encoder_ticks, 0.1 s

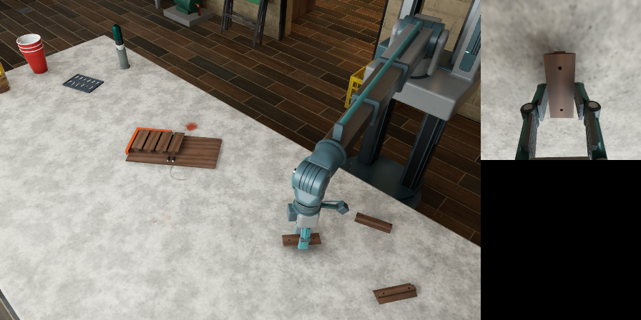R joints -10 89 194 194 0 -89 51, 885 141 40, 0 0 -100, 66 75 0, 36. Torso joints 555. Base. Camera 1471 478 936, -53 -51 -68, -69 72 0
1938,3059,194,194,2044,1038,2630,36,555,0,0,2048

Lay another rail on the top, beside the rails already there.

1980,3069,185,185,2028,1036,2485,25,555,0,0,2048
